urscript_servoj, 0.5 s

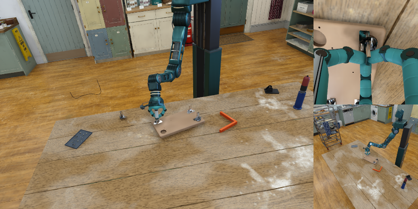R joints -38 24 87 17 -75 154, 453 325 58, 2 0 -100, -43 -90 0, 1, tips 0 -9 136, 9 5 136, -7 4 136. Torso joints 647. Base. Camera 795 1308 870, -27 -78 -56, -91 40 -11
servoj([-0.6581, 0.4238, 1.5245, 0.2922, -1.3093, 2.6899])
rq_move(253)
set_thumb([0.000, -0.009, 0.136])
set_index([0.009, 0.005, 0.136])
set_middle([-0.007, 0.004, 0.136])
set_torso([0.647])
set_base([0.000, 0.000, 0.0000])

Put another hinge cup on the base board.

servoj([-0.6590, 0.4221, 1.5094, 0.2922, -1.2953, 2.6857])
set_thumb([0.000, -0.010, 0.136])
set_index([0.010, 0.005, 0.136])
set_middle([-0.008, 0.004, 0.136])
set_base([0.000, 0.000, 0.0001])
